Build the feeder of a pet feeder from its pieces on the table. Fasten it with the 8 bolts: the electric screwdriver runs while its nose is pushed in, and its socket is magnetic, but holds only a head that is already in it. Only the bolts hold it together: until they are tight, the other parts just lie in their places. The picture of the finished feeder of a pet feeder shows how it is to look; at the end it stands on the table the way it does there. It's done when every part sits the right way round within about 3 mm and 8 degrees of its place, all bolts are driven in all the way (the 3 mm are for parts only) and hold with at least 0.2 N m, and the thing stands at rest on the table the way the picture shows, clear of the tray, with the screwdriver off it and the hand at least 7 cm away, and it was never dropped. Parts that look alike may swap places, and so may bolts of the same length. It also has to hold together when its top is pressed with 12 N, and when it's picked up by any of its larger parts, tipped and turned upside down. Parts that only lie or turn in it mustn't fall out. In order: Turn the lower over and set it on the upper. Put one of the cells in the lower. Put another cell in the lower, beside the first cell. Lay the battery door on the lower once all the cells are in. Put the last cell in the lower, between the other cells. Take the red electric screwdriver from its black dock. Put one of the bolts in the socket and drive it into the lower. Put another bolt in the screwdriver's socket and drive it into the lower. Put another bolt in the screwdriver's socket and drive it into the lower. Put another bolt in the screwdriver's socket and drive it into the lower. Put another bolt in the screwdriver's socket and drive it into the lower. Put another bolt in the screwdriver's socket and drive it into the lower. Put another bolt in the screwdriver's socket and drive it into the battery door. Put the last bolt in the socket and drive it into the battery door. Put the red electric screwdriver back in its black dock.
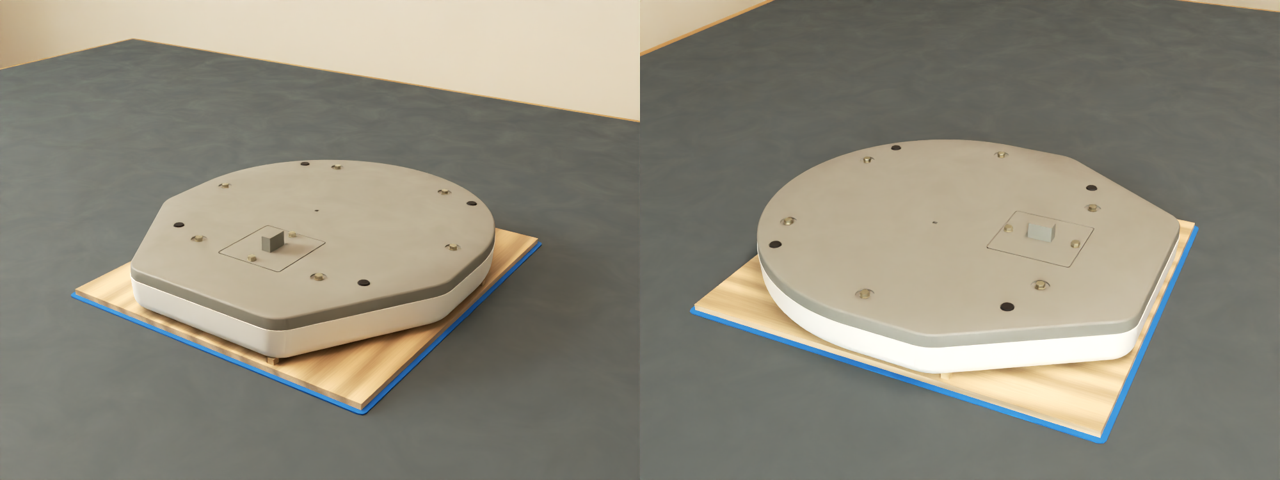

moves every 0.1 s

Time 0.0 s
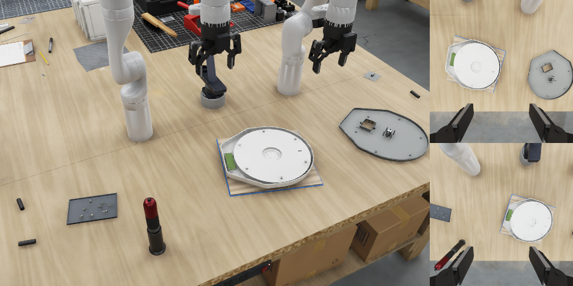C542 R499647491500600500590500543085e431566530 L584656508500600500590500543085e605572584

hold
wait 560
L502502501500498500500
L505505503500495500497
L510510506500491500500
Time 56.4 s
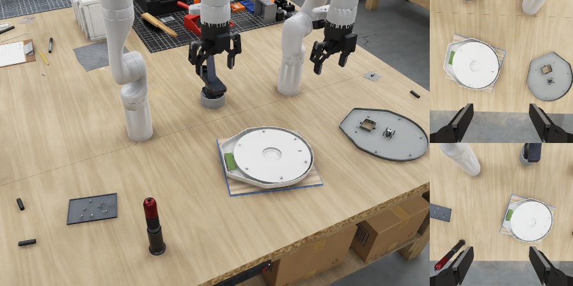C542 R499647491500600500590500543085e431566530 L585658509500600500588500548083e605572584

L514513508500487500493
L519517511500484500500
L522519513500482500497
L522520514500481500500
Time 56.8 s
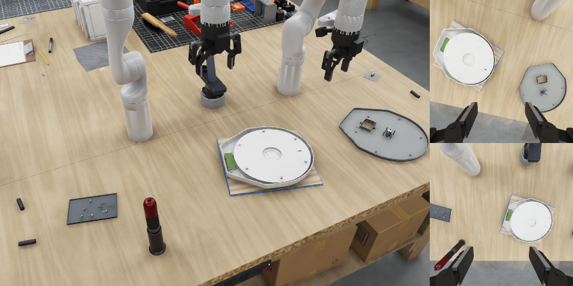C542 R499647491500600500590500543085e431566530 L593665514500600501574499567075e604570589

L521520513500481500497
L520521513499481500500
L520521513499481500496
L520520513500482500500
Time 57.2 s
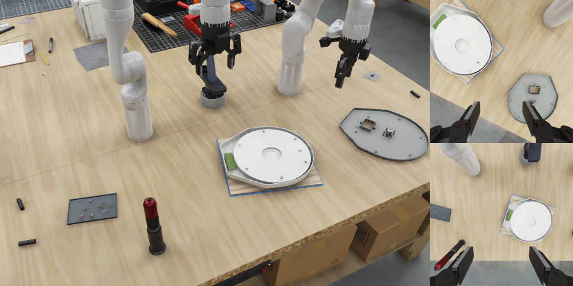C542 R499647491500600500590500543085e431566530 L602674519500600500553500585068e602569593

L522520513500482500497
L522520513500481500500
L521520513500481500496
L520520513500481500500
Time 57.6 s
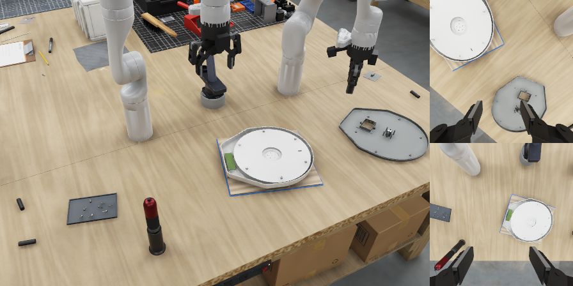C542 R499647491500600500590500543085e431566530 L611683525500600501527499596062e602569595

L520521512499481500497
L520521512499481500500
L521521513500481500500
L521520513500482500500
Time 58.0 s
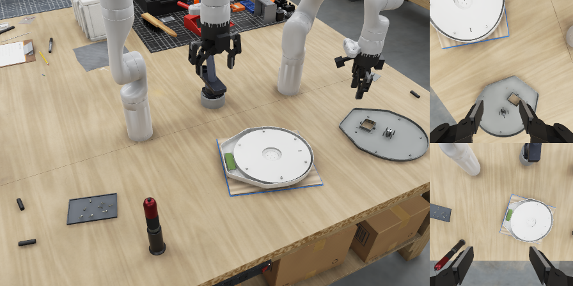C542 R499647491500600500590500543085e431566530 L619692530499600500499500600059e604570595

L521520513500482499500
L521520514500481499500
L521520513500481500503
L520520513500481500500
